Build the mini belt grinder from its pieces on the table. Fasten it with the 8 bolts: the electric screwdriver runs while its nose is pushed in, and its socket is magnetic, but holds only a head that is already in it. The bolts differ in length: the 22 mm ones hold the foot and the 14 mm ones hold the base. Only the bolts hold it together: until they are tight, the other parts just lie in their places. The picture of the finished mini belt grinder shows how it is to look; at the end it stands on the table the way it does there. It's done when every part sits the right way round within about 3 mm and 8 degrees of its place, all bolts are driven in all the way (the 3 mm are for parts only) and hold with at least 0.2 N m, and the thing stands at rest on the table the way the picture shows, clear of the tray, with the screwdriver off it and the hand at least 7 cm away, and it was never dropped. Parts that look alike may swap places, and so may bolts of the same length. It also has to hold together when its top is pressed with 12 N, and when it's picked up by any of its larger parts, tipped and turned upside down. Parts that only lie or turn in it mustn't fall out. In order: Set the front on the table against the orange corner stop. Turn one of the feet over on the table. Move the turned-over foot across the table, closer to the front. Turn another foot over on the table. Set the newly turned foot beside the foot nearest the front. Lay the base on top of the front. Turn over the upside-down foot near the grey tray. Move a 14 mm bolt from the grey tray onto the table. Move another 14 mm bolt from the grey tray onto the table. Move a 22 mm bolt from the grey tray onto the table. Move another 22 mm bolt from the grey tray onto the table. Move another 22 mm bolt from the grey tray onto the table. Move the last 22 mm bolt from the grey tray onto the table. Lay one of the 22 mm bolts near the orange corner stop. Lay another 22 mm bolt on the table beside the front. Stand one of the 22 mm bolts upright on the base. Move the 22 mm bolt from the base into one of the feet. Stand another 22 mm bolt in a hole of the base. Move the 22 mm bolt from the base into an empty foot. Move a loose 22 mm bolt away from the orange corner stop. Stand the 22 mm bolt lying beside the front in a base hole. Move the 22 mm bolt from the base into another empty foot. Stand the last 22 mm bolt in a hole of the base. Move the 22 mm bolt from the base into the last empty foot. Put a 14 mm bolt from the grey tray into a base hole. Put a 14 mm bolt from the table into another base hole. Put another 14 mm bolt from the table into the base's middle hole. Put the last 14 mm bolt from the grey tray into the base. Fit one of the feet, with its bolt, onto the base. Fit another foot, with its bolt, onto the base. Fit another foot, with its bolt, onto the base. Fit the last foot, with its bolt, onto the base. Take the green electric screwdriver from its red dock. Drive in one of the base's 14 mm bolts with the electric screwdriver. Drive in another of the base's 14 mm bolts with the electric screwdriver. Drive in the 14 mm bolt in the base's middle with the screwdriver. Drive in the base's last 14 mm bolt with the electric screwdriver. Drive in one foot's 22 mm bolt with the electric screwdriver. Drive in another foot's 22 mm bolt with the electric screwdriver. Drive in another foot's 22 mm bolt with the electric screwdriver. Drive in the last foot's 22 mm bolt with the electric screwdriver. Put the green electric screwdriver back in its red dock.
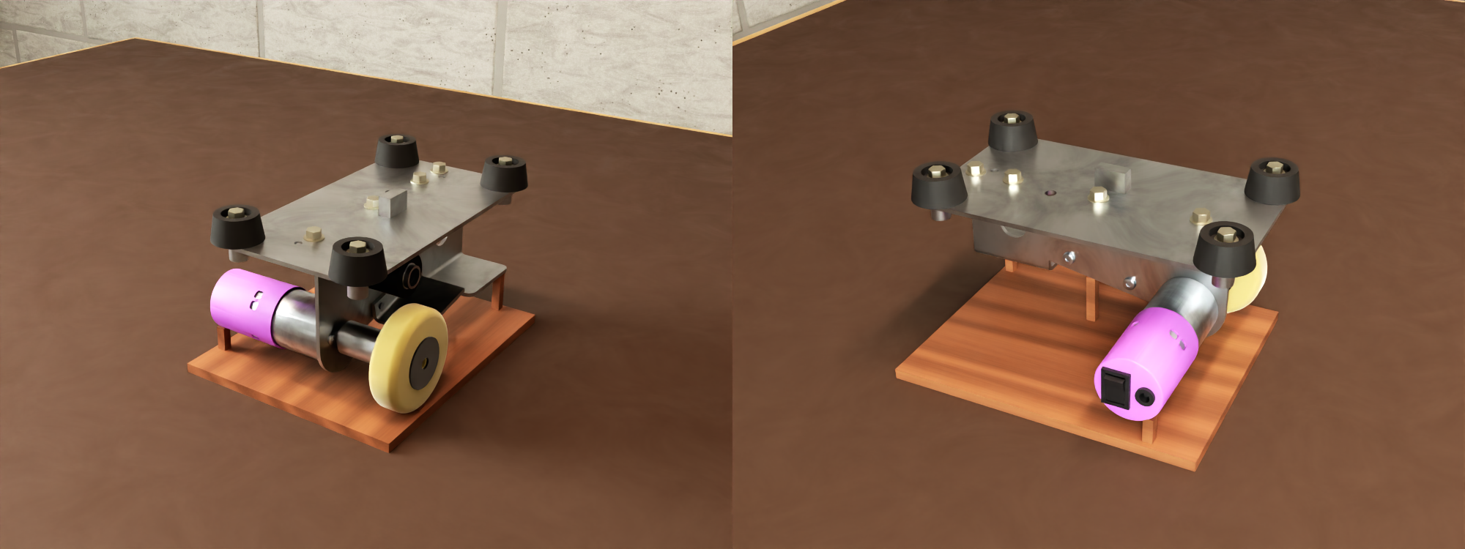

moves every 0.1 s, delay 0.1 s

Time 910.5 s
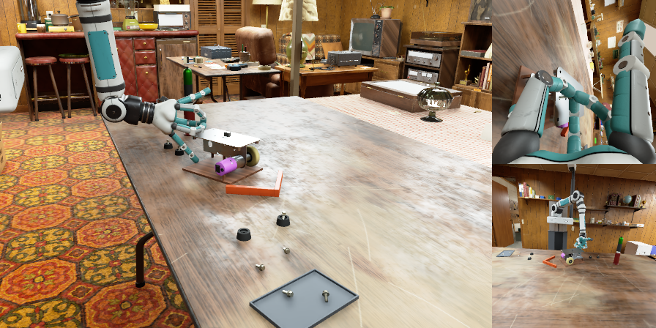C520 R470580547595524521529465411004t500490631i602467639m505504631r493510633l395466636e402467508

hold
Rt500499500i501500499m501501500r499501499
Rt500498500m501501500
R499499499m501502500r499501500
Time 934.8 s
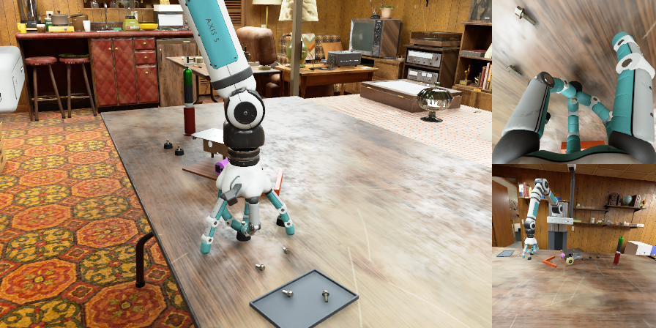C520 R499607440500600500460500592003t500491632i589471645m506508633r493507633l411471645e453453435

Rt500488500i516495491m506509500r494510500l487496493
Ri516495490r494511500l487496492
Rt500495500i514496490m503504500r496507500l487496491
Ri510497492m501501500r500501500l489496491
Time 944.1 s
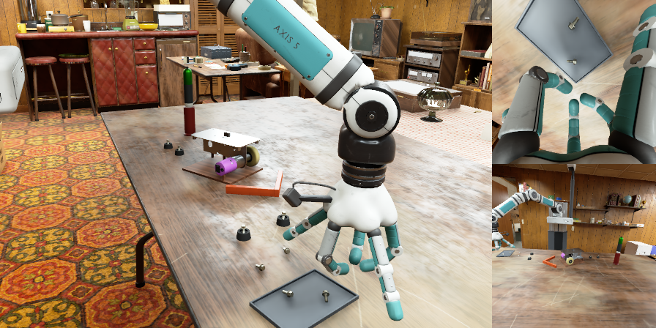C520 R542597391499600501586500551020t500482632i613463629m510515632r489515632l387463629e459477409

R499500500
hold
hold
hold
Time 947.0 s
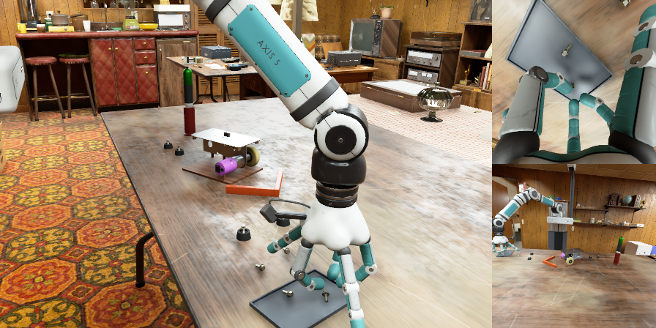C520 R533604393500600501589500546020t500482632i613463629m510515632r489515632l387463629e459474410

R496511501
R499508500
R499503500
hold
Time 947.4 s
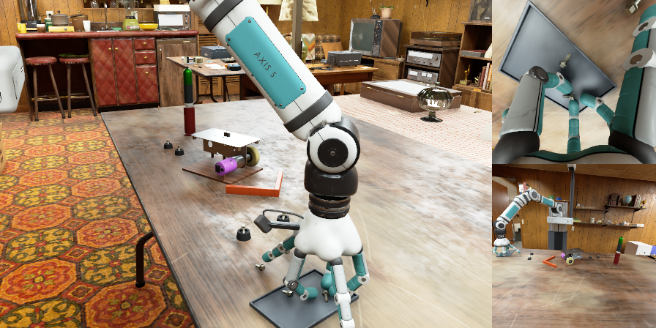C520 R531610394500600500589500545020t500482632i613463629m510515632r489515632l387463629e459476410

hold
R499499500
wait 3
R499500500
hold
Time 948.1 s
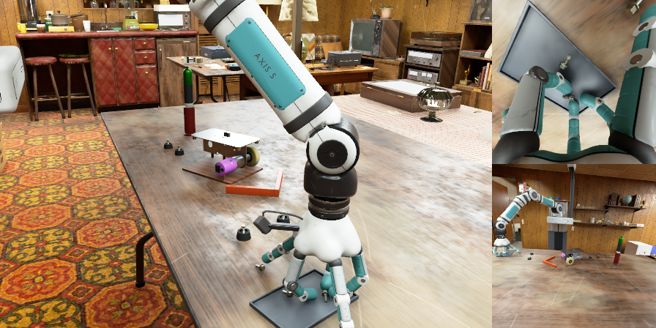C520 R531610394500600500589500545020t500482632i613463629m510515632r489515632l387463629e459476410

R499500501
hold
Rm500499500
R499500500t500504500m498497500r503497500
Rm498496500
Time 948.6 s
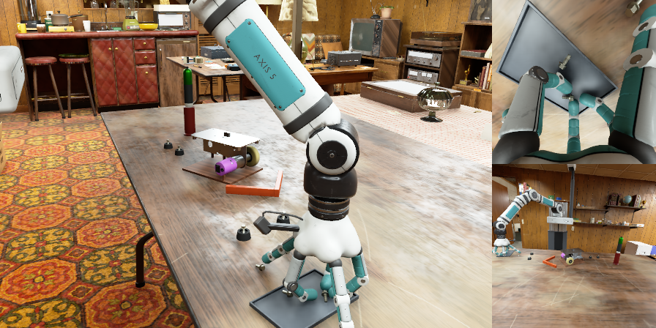C520 R531610394500600500589500545020t500482632i613463629m510514632r489514632l387463629e459476410

Rt500504501r503497501
Rt500504501m498496501r502497501
Rt500504501m498497501r502496501
Rt500501500m497496500r501498500
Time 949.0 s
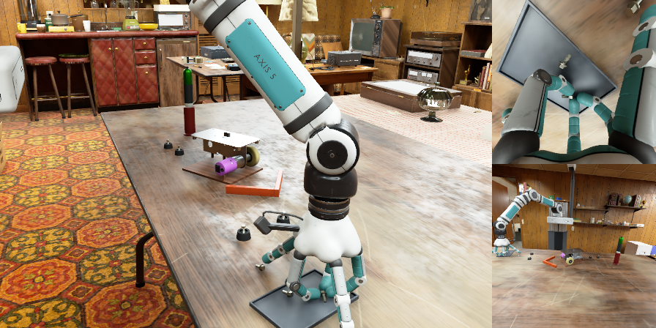C520 R531610394500600500589500545011t500487632i613463629m508510632r492511632l387463629e459476410

Rt500499500m497496500r499500500
Rm496496501
R498500500m496496502
R498499500t500502499i499500501m499500499r502499499
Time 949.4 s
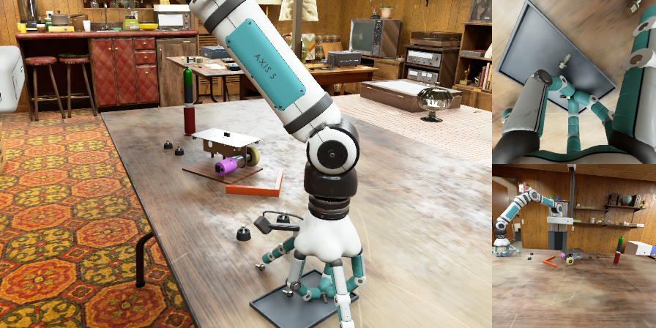C520 R531610394500600500589500545006t500488633i613463629m505506633r492510633l387463629e459476410

Rt500503498i496501503m500501498r503498498l503501503
R499500500t500503498i495502505r503497498l505502504
Ri495502504l505502505
Ri494502505l504501504
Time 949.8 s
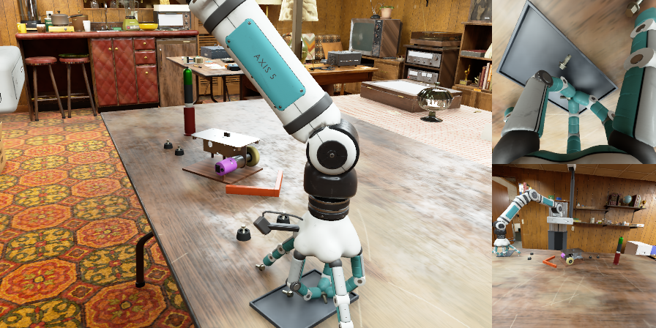C520 R531610394500600500589500545004t500490631i610464632m505505631r492510632l391465633e459476410

Ri496501503l506502504
R499497500l503501502
R499495500
R499496500
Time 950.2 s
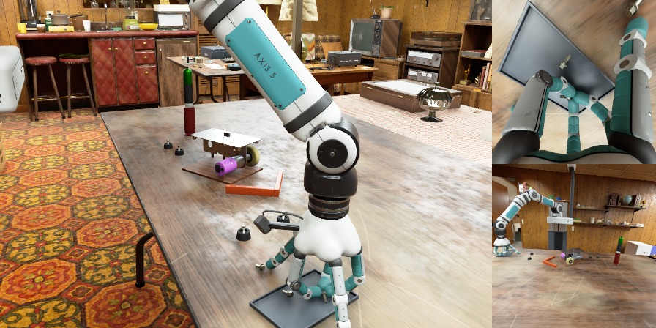C520 R531610394500600500589500545004t500490631i603466637m505505631r492510632l397467638e459476410

hold
hold
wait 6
R499500501
R499501501
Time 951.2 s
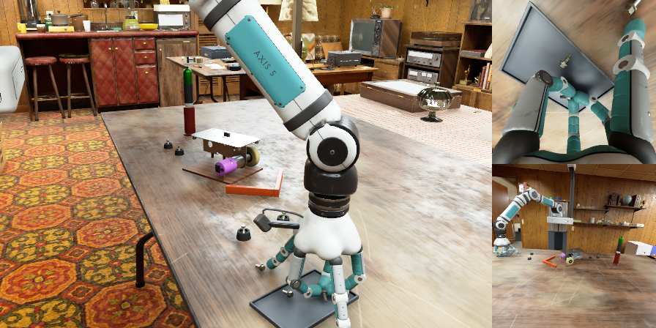C520 R531609394500600500589500545004t500490631i602467638m505505631r492510632l399467639e459475410

hold
Rt500501500i501500500r501499499l500500501
Rt500499500m500499500r500499500
Rm500501500r500501500
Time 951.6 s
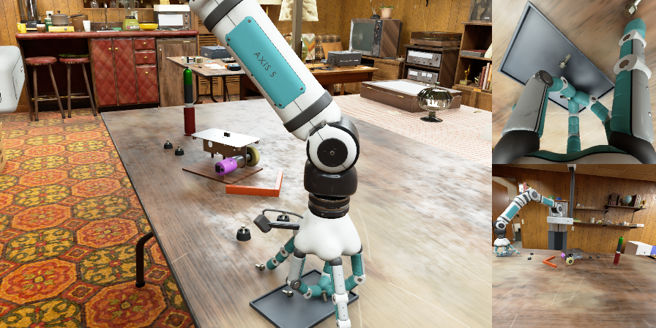C520 R531609394500600500589500545004t500490632i602466638m505505631r492510633l399467639e459476410

Ri499500501m501501500r499501500l496499497
Rt500499500m501502500l495498496
Rt500498500m501502500r499501500l501500501
Rt500495500i501500499m503505500r497504500l501500501
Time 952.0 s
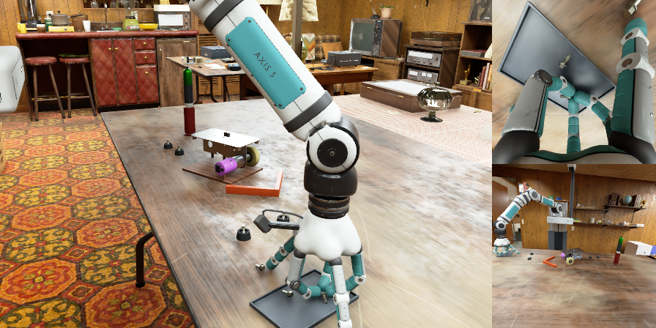C520 R531609394500600500589500545006t500489631i602466638m506505631r491511633l396466637e459476410

Rt500495501i504499497m505508501r498504500l498499499
Rt500496501i507498494m504507501l493498495
Ri509497493
R499499500i505499496l495499496
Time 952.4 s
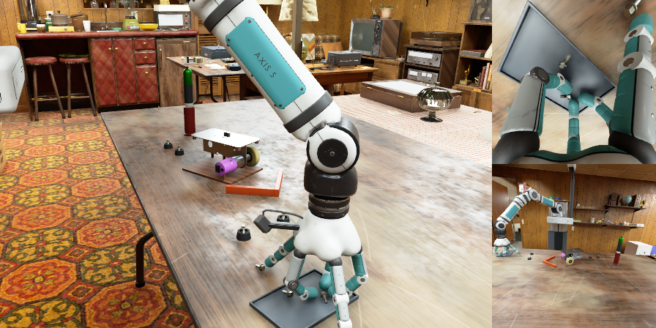C520 R531610394500600500589500545018t500483632i607465635m510513632r489514633l393465635e459476410

Rt500499500l495499496
Ri503499497m500501500l496499497
Rl498499498
hold
hold
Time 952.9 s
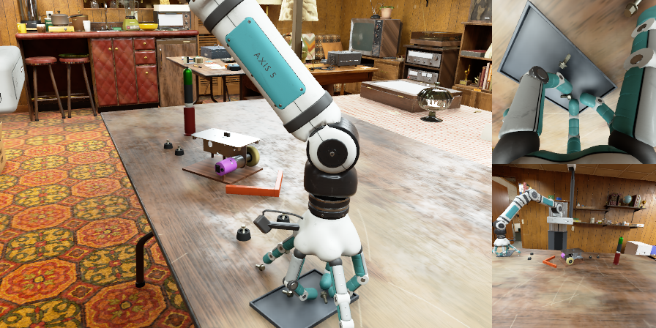C520 R531610394500600500589500545020t500482632i612464630m510514632r489515633l388464630e459476410

R499494500
R500489500
R505484498
R512483495
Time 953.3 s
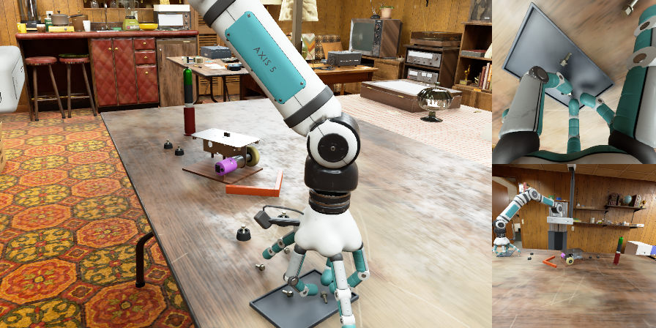C520 R531607394500600500589500545020t500482632i613463629m510514632r489515633l387463629e459474410

R517483494
R519485494
R518486495
R515489495
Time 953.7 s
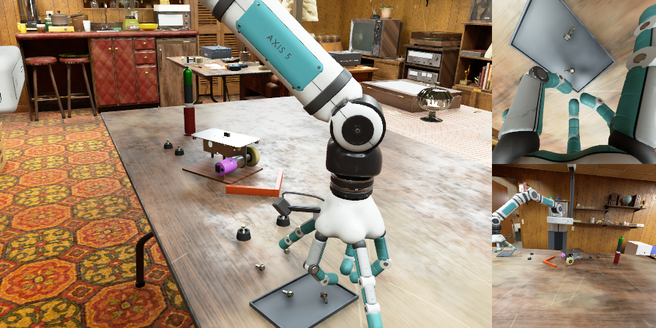C520 R539600391500600500589500545020t500482632i613463629m510514632r489515633l387463629e459476409

R509493497
R503496499
hold
hold
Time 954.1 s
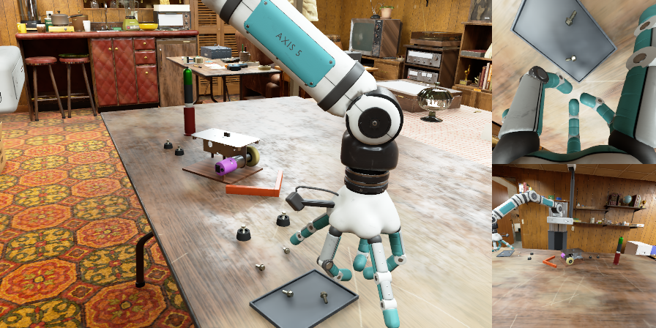C520 R543598390500600500589500545020t500482632i613463629m510514632r489515633l387463629e460479409

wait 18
R498500500
R494503502500502500500
R489506503500503500500
R483509505500504500500
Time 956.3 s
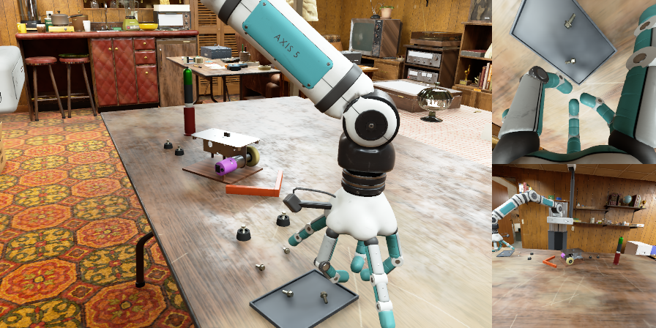C520 R541599391500600500590500544020t500482632i613463629m510514632r489515633l387463629e460478409

R479512505500505500500
R479513505501505500500
R481513504501504500500
R488513502
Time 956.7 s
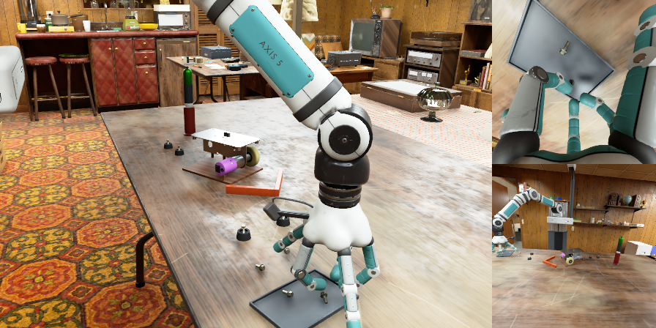C520 R533605392500600501593500538020t500482632i613463629m510514632r489515633l387463629e459475409

R495512501
R498509500
R498505500
hold
